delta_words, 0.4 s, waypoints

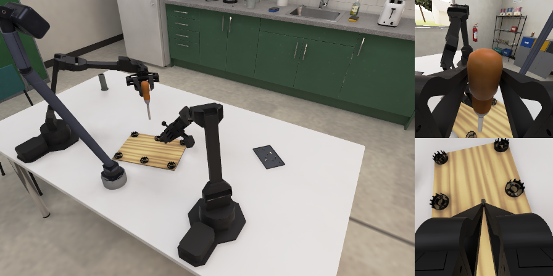R -216 810 1017, -63 75 19, 34 5 94, 2. L -271 577 1085, 32 12 -94, -95 -1 -32, 37. Camera 1633, 0 62 79, 100 0 0

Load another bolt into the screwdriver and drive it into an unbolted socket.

R left 30 up 31 away 7 tipaway 4 tipleft 15 close 2 L left 17 up 44 near 6 tipaway 0 close 4
